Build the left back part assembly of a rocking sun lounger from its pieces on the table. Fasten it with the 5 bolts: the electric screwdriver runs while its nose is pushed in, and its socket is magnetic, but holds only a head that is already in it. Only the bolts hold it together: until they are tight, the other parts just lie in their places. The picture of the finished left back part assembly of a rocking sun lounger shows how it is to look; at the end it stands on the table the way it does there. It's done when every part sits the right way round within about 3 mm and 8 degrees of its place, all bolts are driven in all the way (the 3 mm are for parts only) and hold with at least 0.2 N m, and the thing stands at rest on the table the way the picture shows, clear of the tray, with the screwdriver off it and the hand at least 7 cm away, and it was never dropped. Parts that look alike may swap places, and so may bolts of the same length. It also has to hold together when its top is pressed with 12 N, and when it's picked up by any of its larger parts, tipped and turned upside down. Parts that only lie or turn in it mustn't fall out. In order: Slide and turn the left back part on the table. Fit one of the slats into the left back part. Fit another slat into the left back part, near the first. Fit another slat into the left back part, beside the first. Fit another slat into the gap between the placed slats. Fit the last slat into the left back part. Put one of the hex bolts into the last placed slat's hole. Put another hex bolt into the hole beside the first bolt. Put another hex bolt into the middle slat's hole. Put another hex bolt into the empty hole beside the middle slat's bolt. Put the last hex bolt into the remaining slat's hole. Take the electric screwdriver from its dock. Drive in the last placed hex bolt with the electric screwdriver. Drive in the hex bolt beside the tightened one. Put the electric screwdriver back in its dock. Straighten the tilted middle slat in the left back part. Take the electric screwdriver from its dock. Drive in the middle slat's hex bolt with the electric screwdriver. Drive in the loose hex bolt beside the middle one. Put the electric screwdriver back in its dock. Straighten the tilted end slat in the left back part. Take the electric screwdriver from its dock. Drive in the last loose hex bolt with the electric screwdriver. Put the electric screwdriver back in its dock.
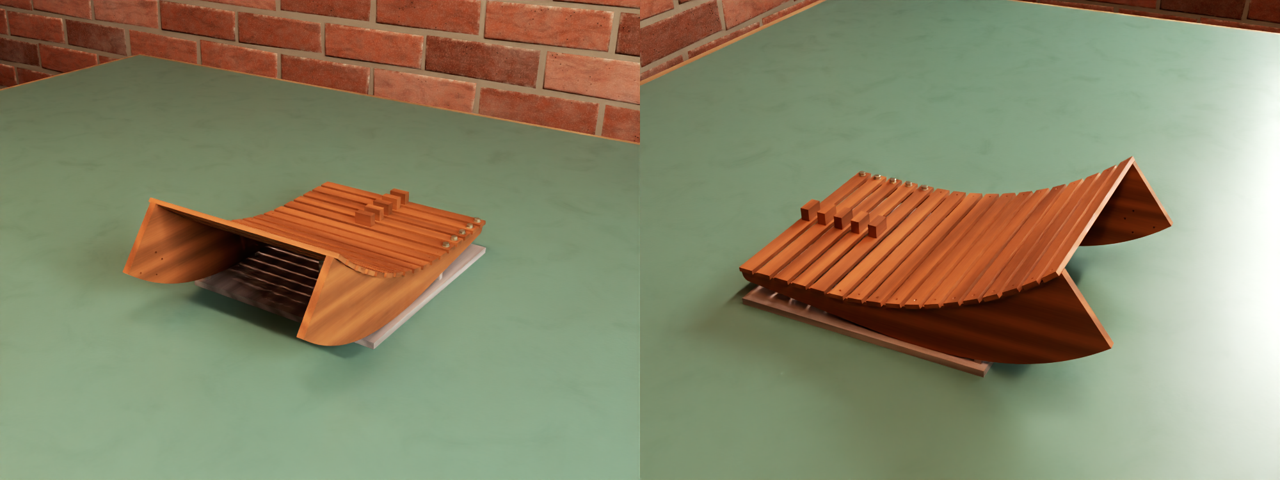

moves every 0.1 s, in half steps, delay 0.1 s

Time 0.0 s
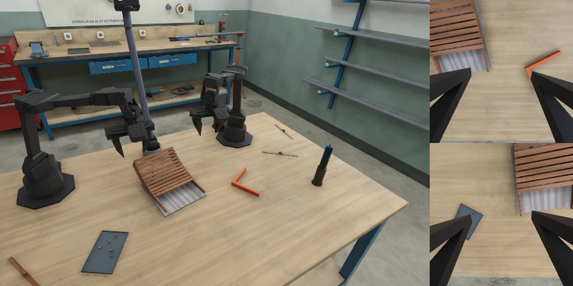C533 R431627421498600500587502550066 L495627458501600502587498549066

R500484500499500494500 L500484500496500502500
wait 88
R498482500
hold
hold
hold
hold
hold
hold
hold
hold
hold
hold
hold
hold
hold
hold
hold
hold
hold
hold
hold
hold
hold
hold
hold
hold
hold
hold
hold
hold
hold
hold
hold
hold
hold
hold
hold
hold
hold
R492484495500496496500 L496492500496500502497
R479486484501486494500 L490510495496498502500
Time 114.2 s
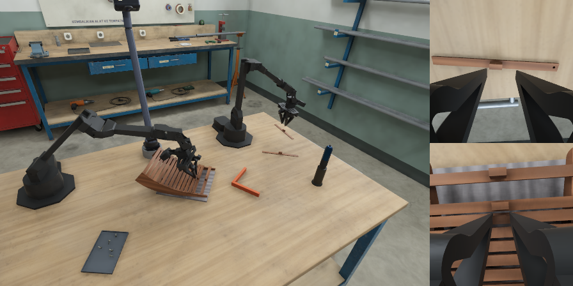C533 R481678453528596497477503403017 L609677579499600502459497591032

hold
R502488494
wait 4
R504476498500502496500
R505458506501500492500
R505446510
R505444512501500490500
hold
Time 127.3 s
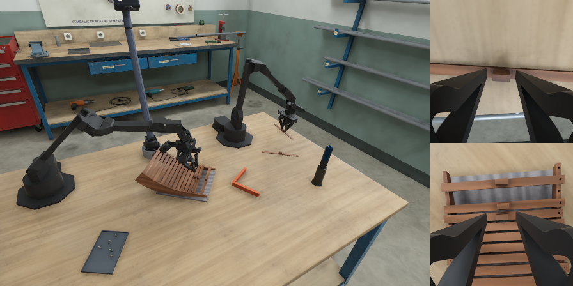C533 R481668454529596497477504403032 L610686577500600503459498591032

hold
hold
hold
hold
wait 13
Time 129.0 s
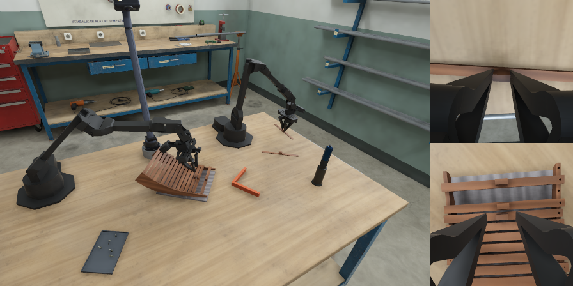C533 R481668454529596497477504403032 L610686577500600503459498591017

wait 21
R506452499 L504492498
R504436494503504490500 L508468499502500496500
R499422486505512490500 L514442497502502494500
R482418470513532493500 L513416483503510492500
R466422451518552496500 L513402463503522490500
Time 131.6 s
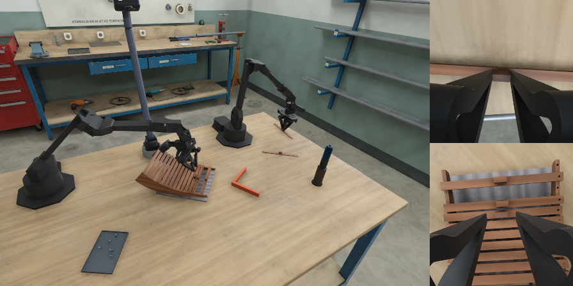C533 R480666453528596497472505404032 L610682577499600503460497592017

R450440432524568498500 L494418425501544492500
R439462419526576502503 L479444392500564496500
R437470414524580504500 L469466367500580498500
R437470416524582504495 L460482358500586500500
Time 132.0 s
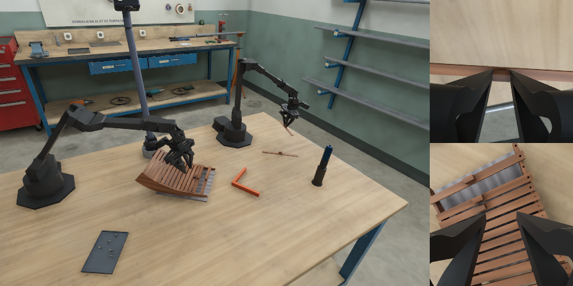C533 R471665443522597499437514424035 L608674563500600503487497599017

R435470418522582504500 L456486358498590498500
R434470420520582504494 L453486364498590498500
R433470420518584506500 L449484367498590498500
R433468420518584506496 L447480371498590498500
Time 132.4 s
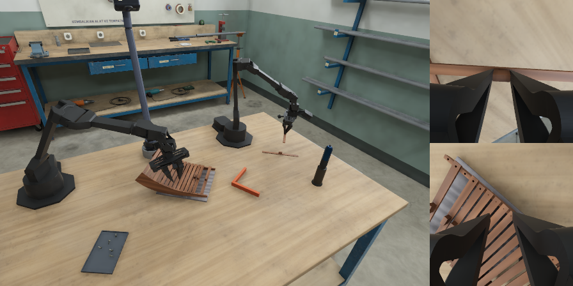C533 R462666432516599501411515456025 L602673544501600502530498595017

R433470420516584505500 L443476373498590498500
R434474420513584507497 L440474377498590496500
R436476422511586507500 L436474376498590496500
R436478426511584509500 L432474380496590496500
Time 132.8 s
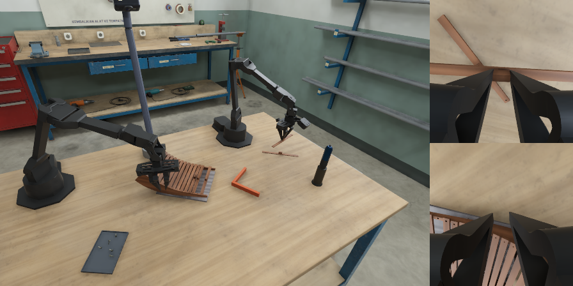C533 R452667420509600503400509502018 L594671524501600502572498569017

R436480428509584509500 L423476387496590496500
R436484428507584509500 L415476394496590496500
R434488426503584508500 L401478407496590498500
R434490424501584510503 L388484420498590498500
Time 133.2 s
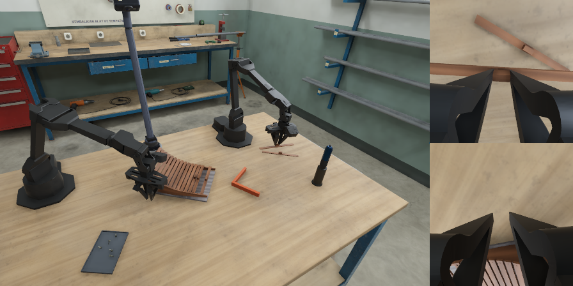C533 R442668409502600505412500548018 L581669507501600501596498527017

R434492422501584512500 L377486433498590500500
R434496422501584514496 L366490445498590500500
R434500422499586514500 L360492450498590500500
R432504422497584516500 L357494454498590500500
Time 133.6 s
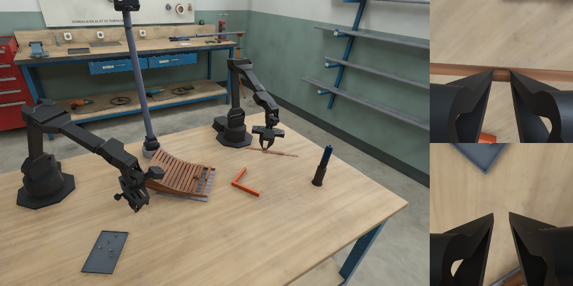C533 R431671396494600507449491585017 L559669495501600501596499472017

R432506422495584516500 L356496452496590500500
R434508422494584518500 L356498448496590500500
R437504418493584515500 L354496444496588500500
R439502419491584515500 L355492436498586500500
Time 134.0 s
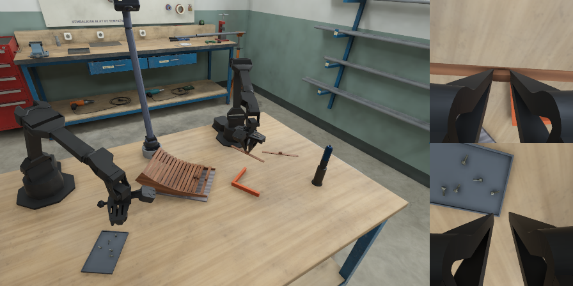C533 R422673385489599508488490599017 L540669489501600501575499434017

R441500419489580515500 L358486426496584500500
R444504427489574515500 L362486418496578500500
R459516444491554511500 L371486409496572500500
R473526464493534507500 L378484401496566500500
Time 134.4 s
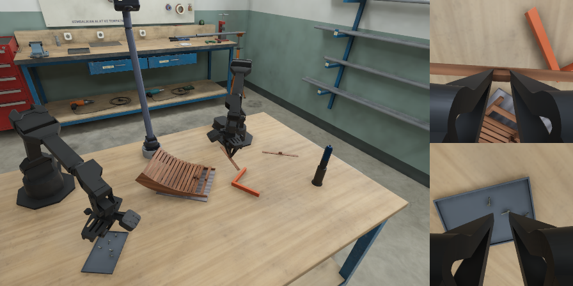C533 R412676374482598510532496595017 L519669479502600500539500408017

R488522481496516502500 L382480396494562499500
L387476392494558501500
L391476392494554501500
R499496494 L400482401496548502500
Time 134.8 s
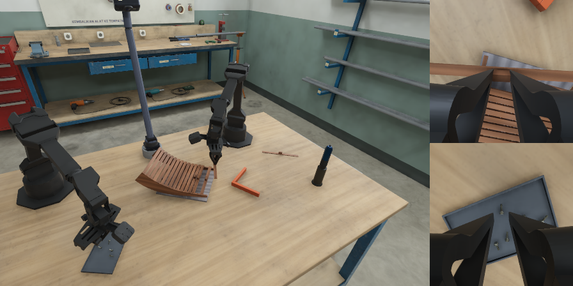C533 R410680371481598510540498591017 L500668462502600499502499400017

L426502427498534500500
L453520458498522500500
L478520478
R499494494
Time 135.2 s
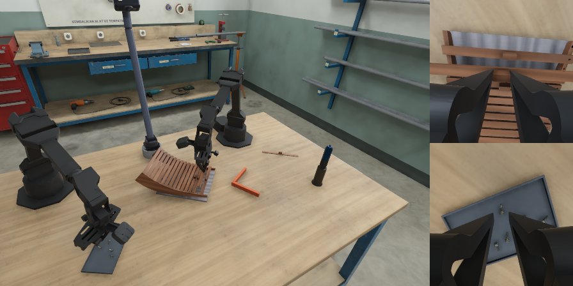C533 R410680371481598510541498591017 L491671454503600501488501401017

hold
hold
hold
hold
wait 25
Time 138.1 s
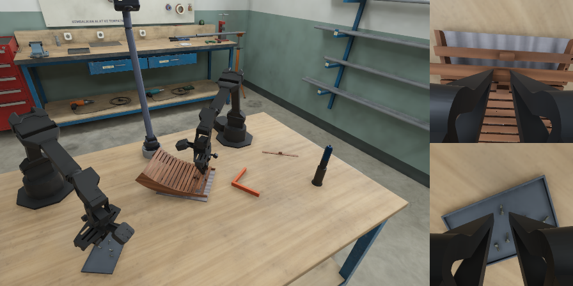C533 R410681371481598510541498591017 L491672453503600500487500401017

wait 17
L497498492
L501512492498498504500
L501522492
L501524492
L503518492
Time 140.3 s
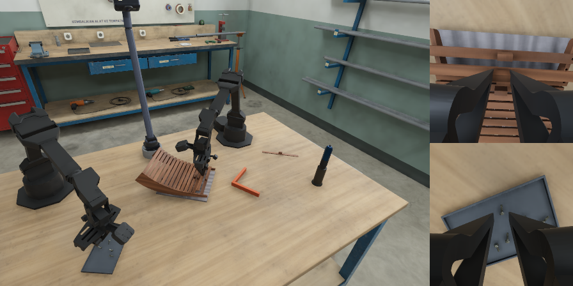C533 R410681371481598510541498591017 L491674453502600500487500401017

L501510494
L501508494
L500506496
L502502496
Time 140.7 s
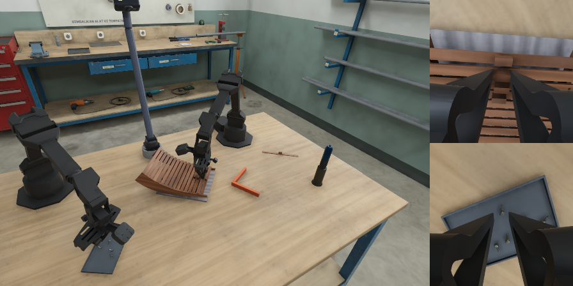C533 R410681371481598510541498591017 L491678452502600500487500401017

L502498496
hold
hold
hold
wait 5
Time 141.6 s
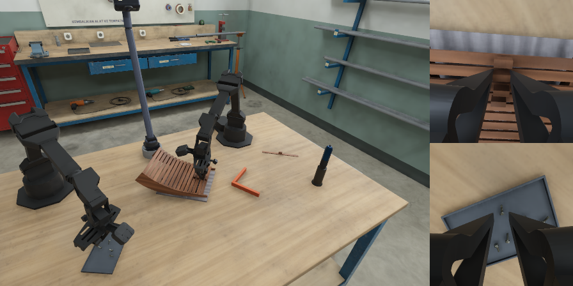C533 R410681371481598510541498591017 L491679452502600500487500401017

L502494496498500502515
L502494496498500502513
hold
hold
hold
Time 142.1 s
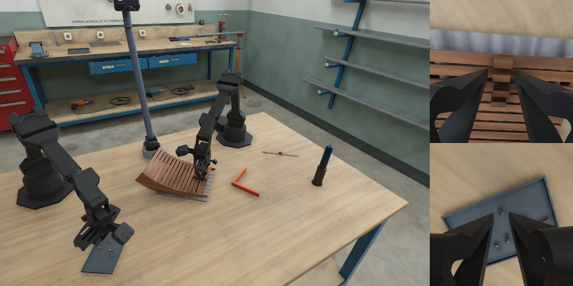C533 R410681371481598510541498591017 L491679452502600500487500401030

L501472494496500502500
L497442490494498503500
L506420495492496503500
L526402502490490503500
L555414519490484503500
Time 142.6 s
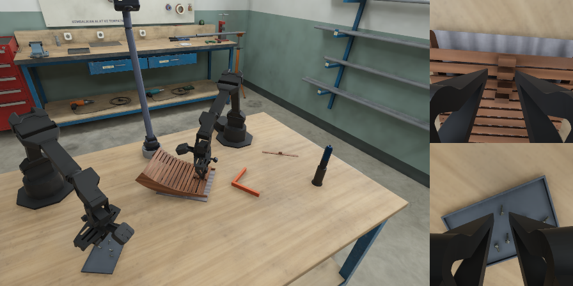C533 R410681371481598510541498591017 L491674453502600501488501401030

L587444539492474503500
L611472560496468502500
L624486571496464502500
L630486575496460502500
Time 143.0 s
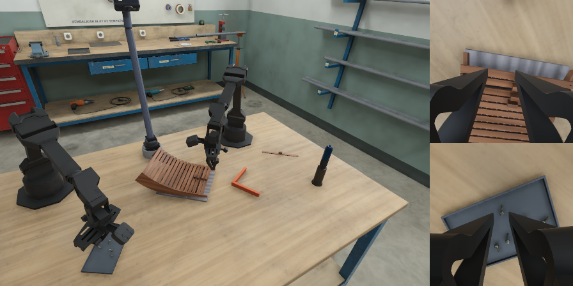C533 R410681371481598510541498591017 L503670460502600500500500400030

L632486577496458502505
L632484577496454502500
L630484575494450499500
L630486573494446499497
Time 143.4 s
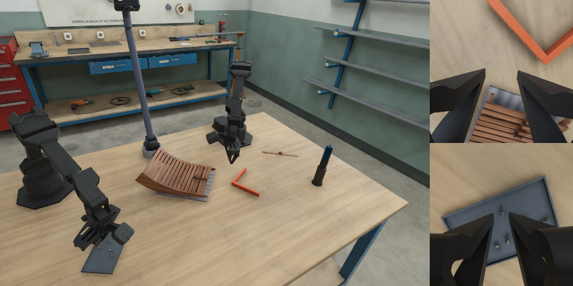C533 R410681371481598510541498591017 L524669473502600501522500403035

L631490569496444500500
L635496566496440500500
L637500562496436500500
L637506560496432498500
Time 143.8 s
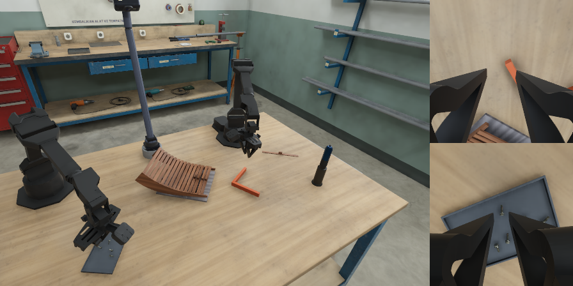C533 R410681371481598510541498591017 L544669484502600501550500414032

L638514558498432498500
L635516560498432498500
L635514564498432500500
L628514573500430500500
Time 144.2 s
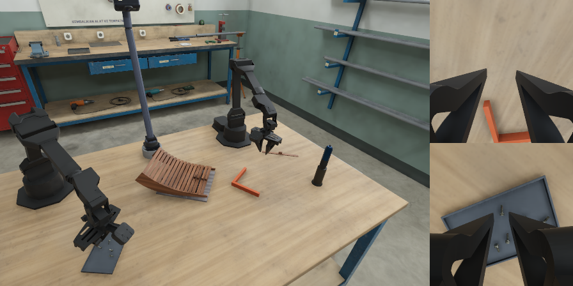C533 R410681371481598510541498591017 L568672495502600501581499441032

L621512585500430500500
L613510592498430498500
L604510597498434498500
L579518583498446498500
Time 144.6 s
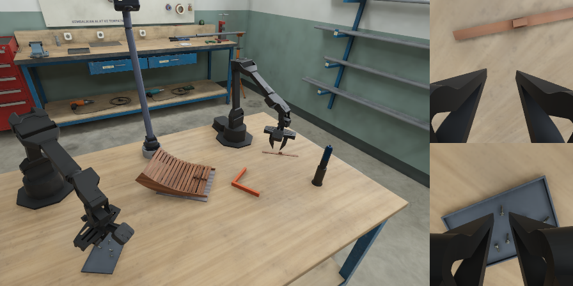C533 R410681371481598510541498591017 L584674507501600502595499470032

L551532557500464498500
L526532528
L509524509
L504510502
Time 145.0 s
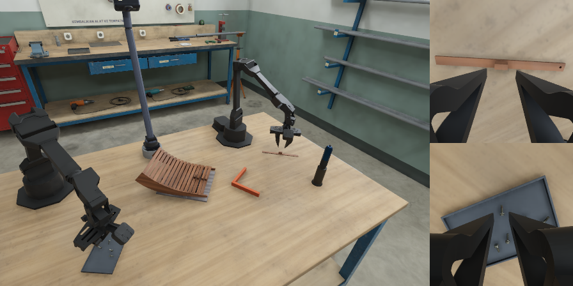C533 R410681371481598510541498591017 L592679517501600502599499489032

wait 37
R501490494498502498500
hold
hold
hold
hold
hold
hold
hold
hold
hold
hold
hold
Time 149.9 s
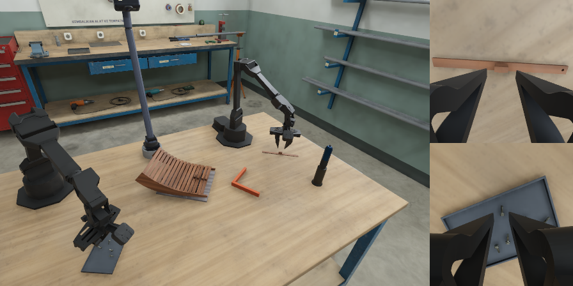C533 R410681371481598510541498591017 L591680517501600503599499489032

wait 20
L504498500
L504506500498498500500
L502516500
L502526500
L500528500498500500500
L500528498
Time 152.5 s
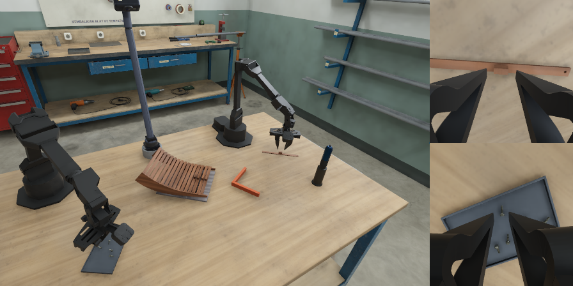C533 R410681371481598510541498591017 L591682517501600502599499490032

L500526498
L502518498
hold
hold
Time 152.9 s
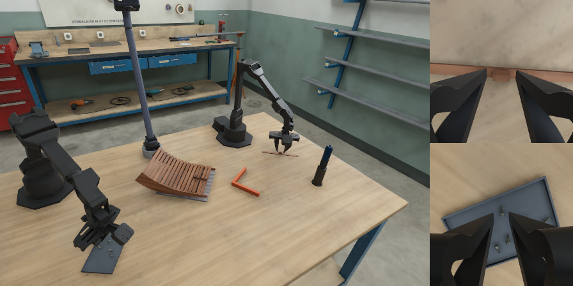C533 R410681371481598510541498591017 L591686516501600502599499490032

hold
L500498500498500500468
hold
hold
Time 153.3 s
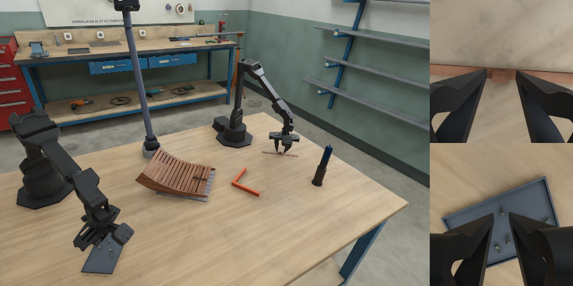C533 R410681371481598510541498591017 L591686516501600502599499490030

hold
hold
hold
hold
hold
R502488494
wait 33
L504488498
L508466495498500496500
L509442489497502494500
